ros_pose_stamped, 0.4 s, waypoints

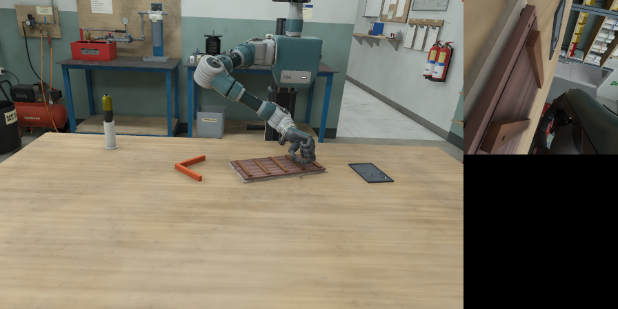R 578 -21 41, 86 -20 -47, 23 97 0, 0, tips 17 40 106, 19 53 108, 7 44 71, -10 40 64, -21 39 57. Base. Camera 1688 -298 527, -92 3 -38, 1 100 4
pose: {position: {x: 0.5781, y: -0.0214, z: 0.0410}, orientation: {x: 0.098, y: 0.851, z: -0.059, w: 0.512}}
gripper: {position: 0.0000}
thumb: {thumb_x: 0.0171, thumb_y: 0.0398, thumb_z: 0.1062}
index: {index_x: 0.0190, index_y: 0.0526, index_z: 0.1081}
middle: {middle_x: 0.0066, middle_y: 0.0435, middle_z: 0.0713}
ring: {ring_x: -0.0095, ring_y: 0.0403, ring_z: 0.0639}
little: {little_x: -0.0212, little_y: 0.0393, little_z: 0.0571}
base: {forward: 0.0000, left: 0.0000, turn_left: 0.000}

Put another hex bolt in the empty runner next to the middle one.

pose: {position: {x: 0.5767, y: -0.0196, z: 0.0384}, orientation: {x: 0.098, y: 0.851, z: -0.059, w: 0.512}}
gripper: {position: 0.0002}
thumb: {thumb_x: 0.0178, thumb_y: 0.0407, thumb_z: 0.1062}
index: {index_x: 0.0195, index_y: 0.0509, index_z: 0.1073}
middle: {middle_x: 0.0066, middle_y: 0.0436, middle_z: 0.0711}
ring: {ring_x: -0.0096, ring_y: 0.0403, ring_z: 0.0635}
little: {little_x: -0.0211, little_y: 0.0393, little_z: 0.0566}
